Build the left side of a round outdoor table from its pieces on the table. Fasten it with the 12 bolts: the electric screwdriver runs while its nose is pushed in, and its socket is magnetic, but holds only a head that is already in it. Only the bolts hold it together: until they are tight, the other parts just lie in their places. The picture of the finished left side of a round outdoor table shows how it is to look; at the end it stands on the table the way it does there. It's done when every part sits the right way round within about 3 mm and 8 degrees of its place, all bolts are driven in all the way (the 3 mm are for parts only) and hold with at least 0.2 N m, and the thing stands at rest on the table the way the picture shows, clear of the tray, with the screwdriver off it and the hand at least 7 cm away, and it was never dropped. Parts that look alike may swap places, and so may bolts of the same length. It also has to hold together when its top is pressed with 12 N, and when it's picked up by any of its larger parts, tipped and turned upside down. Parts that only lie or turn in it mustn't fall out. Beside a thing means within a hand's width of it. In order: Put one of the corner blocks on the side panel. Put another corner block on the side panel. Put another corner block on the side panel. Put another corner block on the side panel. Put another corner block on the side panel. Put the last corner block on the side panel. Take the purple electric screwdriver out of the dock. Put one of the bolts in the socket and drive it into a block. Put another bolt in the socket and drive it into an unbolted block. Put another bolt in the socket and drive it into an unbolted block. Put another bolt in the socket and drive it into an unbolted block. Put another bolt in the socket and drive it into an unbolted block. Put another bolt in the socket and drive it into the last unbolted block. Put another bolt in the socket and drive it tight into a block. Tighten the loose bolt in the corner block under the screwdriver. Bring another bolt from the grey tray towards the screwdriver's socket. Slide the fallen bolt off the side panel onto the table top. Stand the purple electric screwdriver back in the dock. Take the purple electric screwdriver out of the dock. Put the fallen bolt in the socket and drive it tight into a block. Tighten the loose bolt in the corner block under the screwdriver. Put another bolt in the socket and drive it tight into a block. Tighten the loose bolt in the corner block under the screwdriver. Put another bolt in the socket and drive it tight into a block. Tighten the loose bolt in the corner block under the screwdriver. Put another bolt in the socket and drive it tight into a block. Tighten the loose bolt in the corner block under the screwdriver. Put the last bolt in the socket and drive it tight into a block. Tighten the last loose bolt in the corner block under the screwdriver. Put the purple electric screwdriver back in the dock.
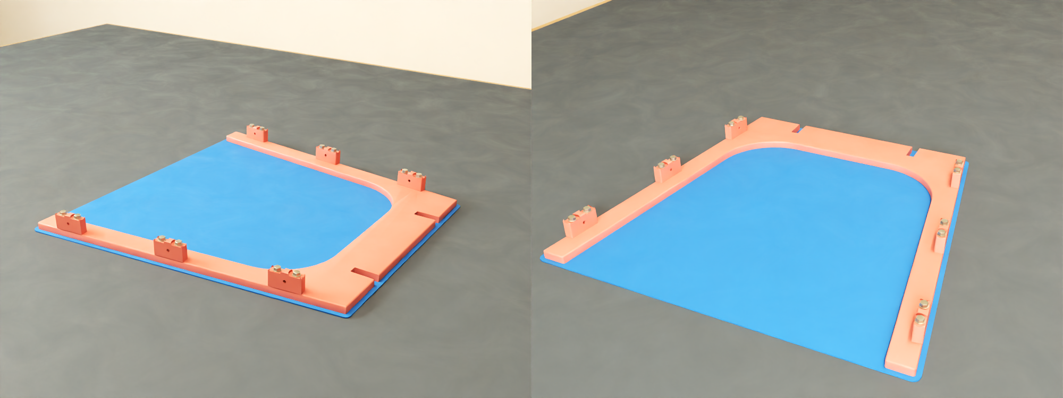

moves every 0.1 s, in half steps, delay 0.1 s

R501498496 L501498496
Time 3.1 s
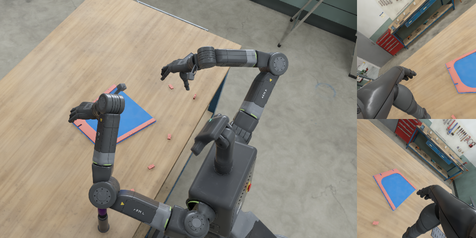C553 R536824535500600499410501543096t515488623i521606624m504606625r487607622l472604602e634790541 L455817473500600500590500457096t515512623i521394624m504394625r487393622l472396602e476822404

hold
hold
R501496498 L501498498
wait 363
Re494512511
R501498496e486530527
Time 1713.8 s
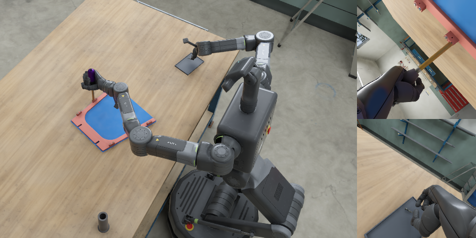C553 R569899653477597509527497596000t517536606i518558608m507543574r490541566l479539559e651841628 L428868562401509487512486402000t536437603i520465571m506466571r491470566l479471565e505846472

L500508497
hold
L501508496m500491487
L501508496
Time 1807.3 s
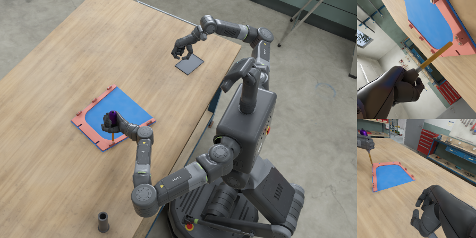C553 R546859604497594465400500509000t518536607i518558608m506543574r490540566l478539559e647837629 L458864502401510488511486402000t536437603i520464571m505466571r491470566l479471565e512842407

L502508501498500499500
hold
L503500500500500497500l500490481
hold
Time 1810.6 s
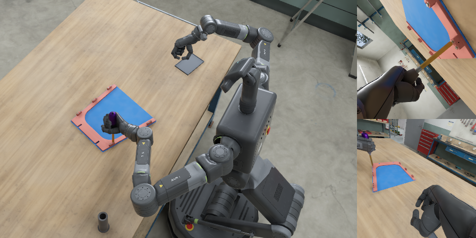C553 R546859604497594465400500509000t518536607i518558608m506543574r490540566l478539559e647837629 L458867503401510488510485402000t536437603i520464571m505466571r491470566l479471564e512844408

L501502498
L503502500
L503504500
L503508497499498502500
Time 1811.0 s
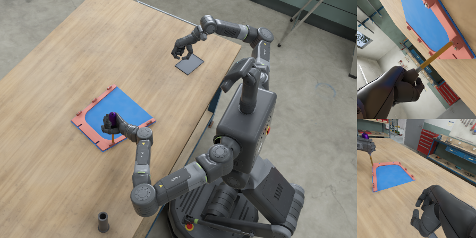C553 R546859604497594465400500509000t518536607i518558608m506543574r490540566l478539559e647837629 L458868503401510488510485402000t536437603i520465571m505466571r491470566l479471564e512844408

L501512496
L501516496499500502500
L500514497
L500512497
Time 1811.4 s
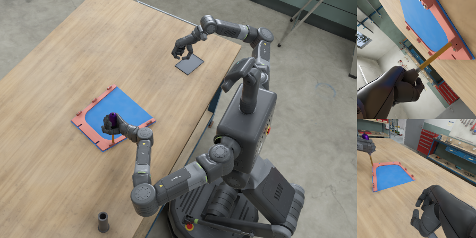C553 R546859604497594465400500509000t518536607i518558608m506543574r490540566l478539559e647837629 L458869503401510487511485402000t536437603i520465571m505466571r491470566l479471564e511845408

L501504498m500491486
L501496498
L501492498500502500500
L501494498500500500500
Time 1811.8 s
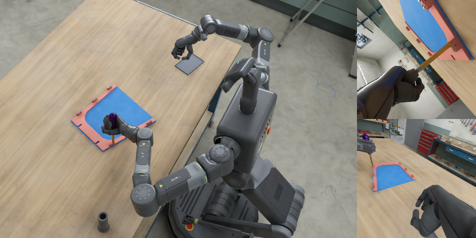C553 R546859604497594465400500509000t518536607i518558608m506543574r490540566l478539559e647837629 L458869503401510487511485402000t536437603i520465571m505466571r491470566l479471564e511845408

L503502497
L504512498499500504500
L503516497
hold
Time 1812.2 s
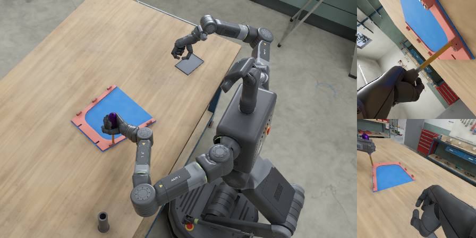C553 R546859604497594465400500509000t518536607i518558608m506543574r490540566l478539559e647837629 L458869503401510487511485402000t536437603i520465571m505466571r491470566l479471564e512845408

L501504498r499487491l500490482
L500496500500502500500e500492500
L500492500m501491486
L501494498500500500500
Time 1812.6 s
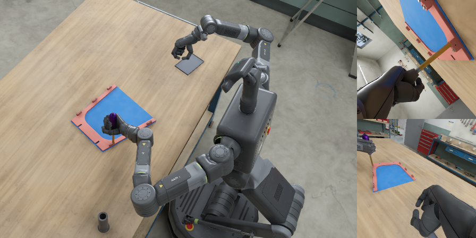C553 R546859604497594465400500509000t518536607i518558608m506543574r490540566l478539559e647837629 L458869503401510487511485402000t536437603i520465571m505466571r491470566l479471565e511845408

L501504498
L501512498500500503500
L503516497499500504500i502492486m500491486
hold
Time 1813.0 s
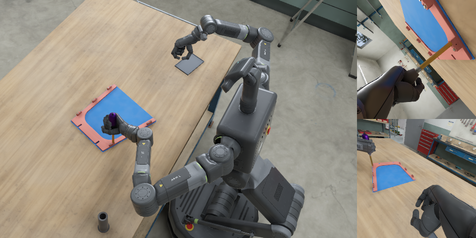C553 R546859604497594465400500509000t518536607i518558608m506543574r490540566l478539559e647837629 L458869503401510487511485402000t536437603i520465571m506466571r491470566l479471565e512844408

L500504500
L499496502498502499500
L500492500
hold
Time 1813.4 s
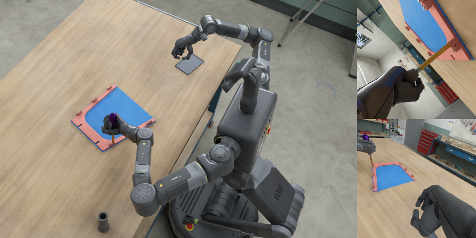C553 R546859604497594465400500509000t518536607i518558608m506543574r490540566l478539559e647837629 L458869503401510487511485402000t536437603i520464571m506466571r491470566l479471565e511844409

L501504498
L503512497500500503500i501492486r498488490
L503514497500500503500m499491487
hold
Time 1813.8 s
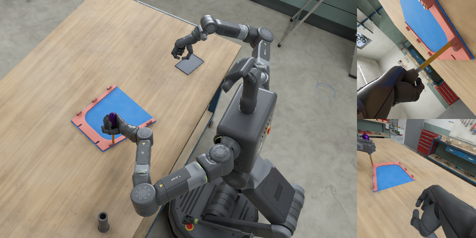C553 R546859604497594465400500509000t518536607i518558608m506543574r490540566l478539559e647837629 L458869503401510487511485402000t536437603i520464571m506466571r491470566l479471565e511844408

L501504498
L500496500500502500500
L500492500
L501494498500500500500
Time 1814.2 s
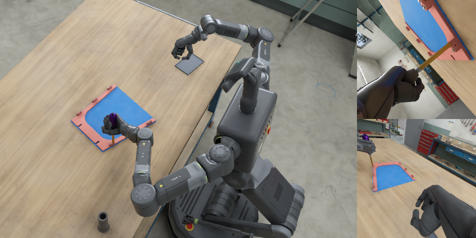C553 R546859604497594465400500509000t518536607i518558608m506543574r490540566l478539559e647837629 L458869503401510487511485402000t536437603i520464571m505466571r491470566l479471565e512845408

L501502498m500491486
L503512497499500504500
L503514497
hold
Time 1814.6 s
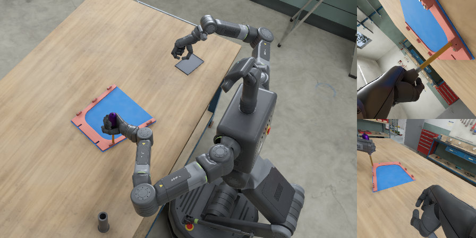C553 R546859604497594465400500509000t518536607i518558608m506543574r490540566l478539559e647837629 L458869503401510487511485402000t536437603i520464571m505466571r491470566l479471565e512845408

L500506497499498502500
L500502497500496500500i501492485
L501498496500494500500r499488490
L501494498500494500500
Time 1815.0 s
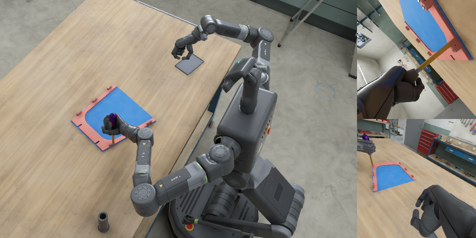C553 R546859604497594465400500509000t518536607i518558608m506543574r490540566l478539559e647837629 L458869502402510486513485402000t536437603i520464571m505466571r491470566l479471565e511845409

L501492498
L503490500
L503488500500500500500m501491486
L503486500
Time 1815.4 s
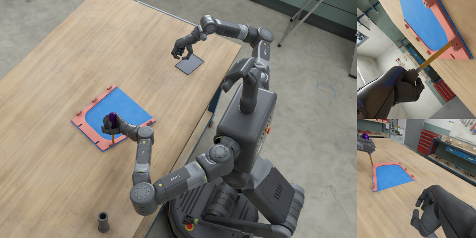C553 R546859604497594465400500509000t518536607i518558608m506543574r490540566l478539559e647837629 L458868502402511483515485402000t535437603i520464571m505466571r491470566l479471565e511845410

L503484500
L503488497
Lm500491486
hold
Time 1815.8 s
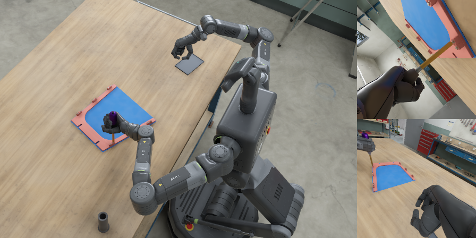C553 R546859604497594465400500509000t518536607i518558608m506543574r490540566l478539559e647837629 L458866502402510483515485402000t535437603i520464571m506466571r491470566l479471565e511844410

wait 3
Li502492485
hold
Lm499491486
Ll501489482
hold
Li501492485
hold
Lr498488490
hold
Lm500491486l500490481
L498498496
L490498490
L486498486e505490491
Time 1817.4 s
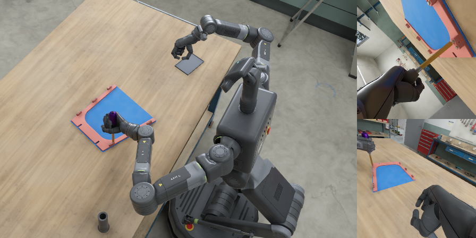C553 R546859604497594465400500509000t518536607i518558608m506543574r490540566l478539559e647837629 L458866502402510483515485402000t536437603i520464571m505466571r491470566l479471565e511844409

L486496486
L490496490
hold
L498496496
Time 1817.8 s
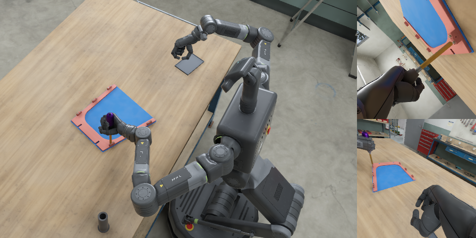C553 R546859604497594465400500509000t518536607i518558608m506543574r490540566l478539559e647837629 L455866500402510483515485402000t536437603i520464571m505466571r491470566l479471565e512843408

Ll500490482
hold
hold
hold
hold
Ll499490481
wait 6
Ll500490481
Lr499488489
hold
hold
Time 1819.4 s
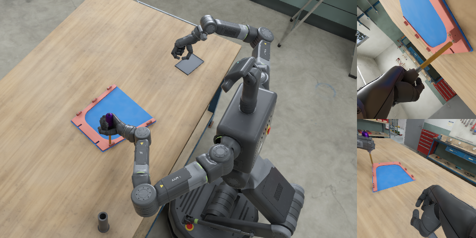C553 R546859604497594465400500509000t518536607i518558608m506543574r490540566l478539559e647837629 L455866499402510483515485402000t536437603i520464571m506466571r491470566l478471565e512843407

Lm501491486r499488490
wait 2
Ll501490481
Lm500491486
L501498498
Ll500490481
L503500500
L503500500r498488490
L503502500
L501504498m499491486
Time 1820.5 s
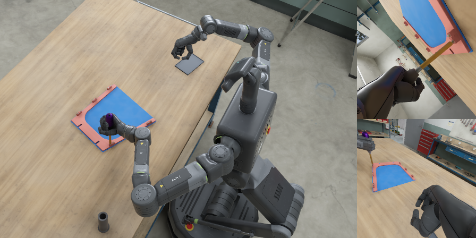C553 R546859604497594465400500509000t518536607i518558608m506543574r490540566l478539559e647837629 L455867500402510483515485402000t536437603i520464571m506466571r491470566l479471565e512843407

L501504498
L501502498
L503500500
L503504500
L501508498502500501500
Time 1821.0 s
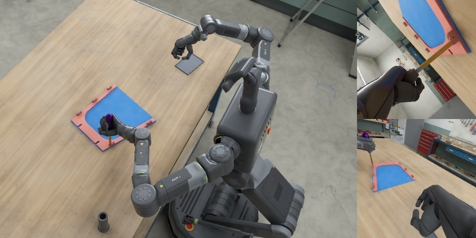C553 R546859604497594465400500509000t518536607i518558608m506543574r490540566l478539559e647837629 L455868499402510483515485402000t536437603i520464571m505466571r491470566l479471565e512843408

L503512497500500503500
L501514496m500491486
L501516496
L501514496
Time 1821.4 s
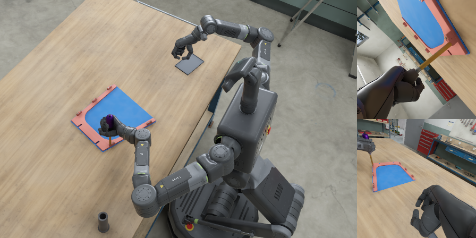C553 R547859604497594465400500509000t518536607i518558608m506543574r490540566l478539559e647837629 L455869499402510483515485402000t536437603i520465571m505466571r491470566l479471565e512844408

L501508496
L501500498
L501494498500500500500
L501494498
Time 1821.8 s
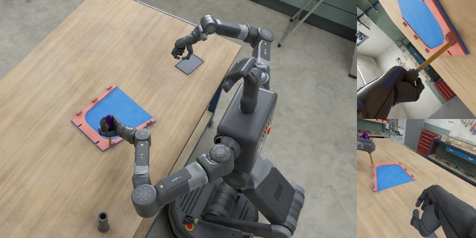C553 R546859604497594465400500509000t518536607i518558608m506543574r490540566l478539559e647837629 L455869499402510483515485402000t536437603i520465571m505466571r491470566l479471565e512844407

L501500498
L504510498497500503500
L504516495499500504500
hold
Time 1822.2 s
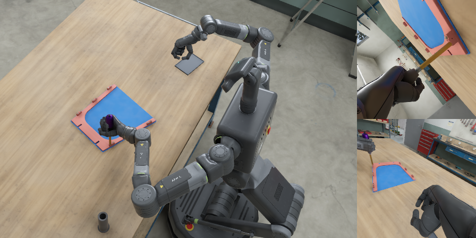C553 R546859604497594465400500509000t518536607i518558608m506543574r490540566l478539559e647837629 L455869499402510483515485402000t536437603i520465571m505466571r491470566l479471565e512844407

L501508496m501491487
L501500498498502499500
L500494500
hold
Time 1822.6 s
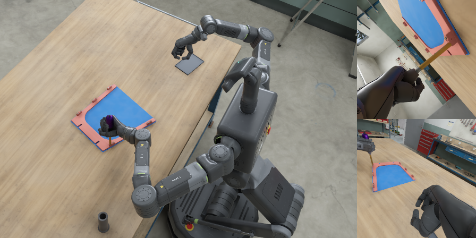C553 R546859604497594465400500509000t518536607i518558608m506543574r490540566l478539559e647837629 L455869499402510483515486402000t536437603i520464571m506466571r491470566l479471565e512845407

hold
L503510497m500491486
L503518497499500504500
hold
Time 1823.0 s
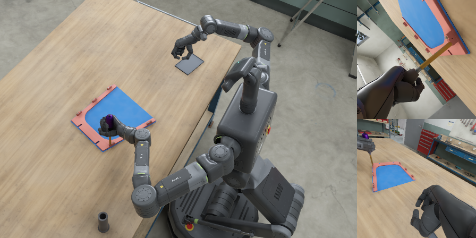C553 R546859604497594465400500509000t518536607i518558608m506543574r490540566l478539559e647837629 L455868499402510483515485402000t536437603i520465571m506466571r491470566l479471565e512844407

L503510497499500502500
L500502497
L500496500498500499500
L500494500
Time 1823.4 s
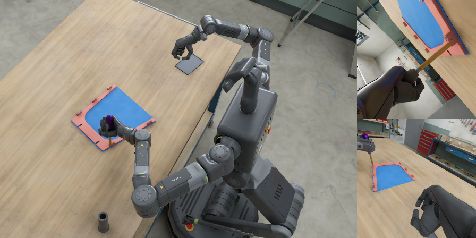C553 R546859604497594465400500509000t518536607i518558608m506543574r490540566l478539559e647837629 L455869499402510483515486402000t536437603i520465571m506466571r491470566l479471565e512845407

L501500498
L503510497500502503500
L504516495499500504500e500504500
L501516496m499491487
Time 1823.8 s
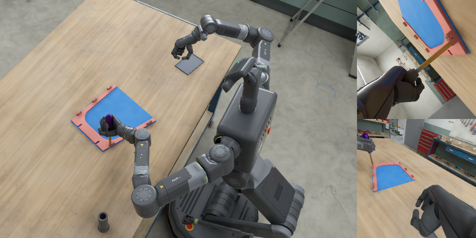C553 R546859604497594465400500509000t518536607i518558608m506543574r490540566l478539559e647837629 L455869499402510483515485402000t536437603i520465571m506466571r491470566l479471565e512845407

L500508497499500502500r499487491
L500500497i502492485
L501494498500502500500
hold
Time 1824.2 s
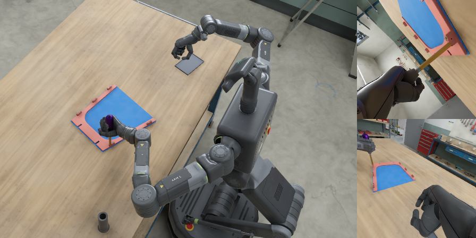C553 R546859604497594465400500509000t518536607i518558608m506543574r490540566l478539559e647837629 L455869499402510483515485402000t536437603i520465571m505466571r491470566l479471565e512844407

Lm500491486
L503510497497500503500r499488490
L503514497
L501514496
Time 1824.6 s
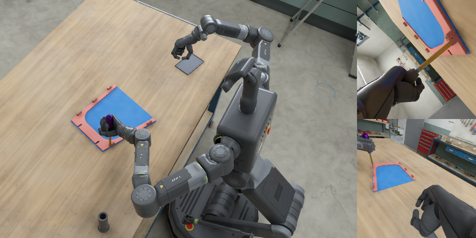C553 R546859604497594465400500509000t518536607i518558608m506543574r490540566l478539559e647837629 L455869499402510483515485402000t536437603i520465571m505466571r491470566l479471565e512844407

L501510496499500502500
L501504496499498502500i501492485
L501498496499494502500
L503496497500494500500
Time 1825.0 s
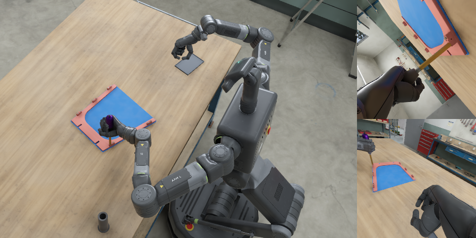C553 R546859604497594465400500509000t518536607i518558608m506543574r490540566l478539559e647837629 L455869499402510482517486402000t536437603i520465571m505466571r491470566l479471565e512844408

L503494497498496499500
L503494500r498488490
L503492500m500491486
L504488498
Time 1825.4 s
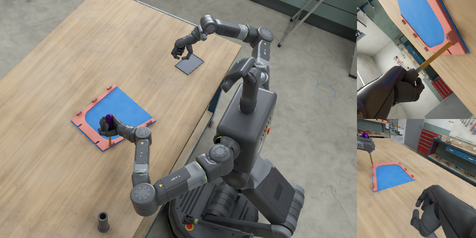C553 R546859604497594465400500509000t518536607i518558608m506543574r490540566l478539559e647837629 L455868499403511479519485403000t536437603i520465571m505466571r491470566l479471565e511844409

L504486498
L501486498
L501492498
hold
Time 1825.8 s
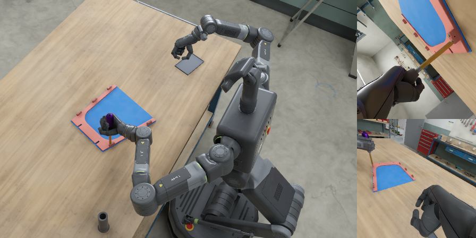C553 R546859604497594465400500509000t518536607i518558608m506543574r490540566l478539559e647837629 L455867499403510479519485403000t536437603i520465571m505466571r491470566l479471565e511844409

hold
hold
L501496498
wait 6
Lm501491487
hold
hold
hold
hold
Lm500491486
hold
hold
hold
hold
Lm499491486
hold
Li501492486
hold
Ll500490482
hold
Lm500491486
hold
Lr499488490
hold
hold
hold
hold
hold
Li502492485
hold
hold
hold
Li501492485
hold
hold
hold
hold
Lr498488490
Lm501491486
Ll500490481
hold
hold
hold
